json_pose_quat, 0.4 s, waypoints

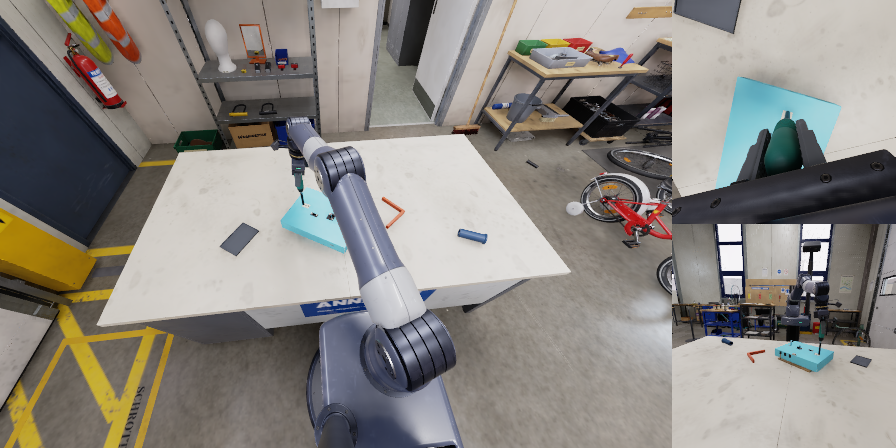R 699 230 216, -1 15 -99, 100 1 -1, 31. Base. Head -6 54. Camera 14 147 842, 58 -6 -81, -10 -99 0
{"arm": {"position": [0.699, 0.230, 0.216], "rotation": [0.057, -0.701, -0.709, -0.049], "gripper": 0.031}, "base": [0.000, 0.000, 0.000], "head": [-0.103, 0.941]}

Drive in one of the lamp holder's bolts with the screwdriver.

{"arm": {"position": [0.699, 0.230, 0.212], "rotation": [0.056, -0.701, -0.709, -0.049], "gripper": 0.000}}
